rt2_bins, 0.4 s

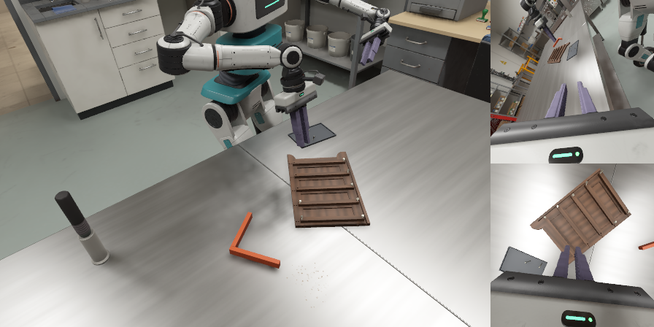R 452 -344 110, 23 -7 -97, -25 -97 1, 14. L 439 282 124, 10 -91 -41, -77 19 -61, 27. Base. Camera 798 -1084 703, -48 61 -64, 82 56 -8

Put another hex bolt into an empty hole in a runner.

0 103 183 121 108 98 87 227 128 128 128 128 128 128 201 128 128 128
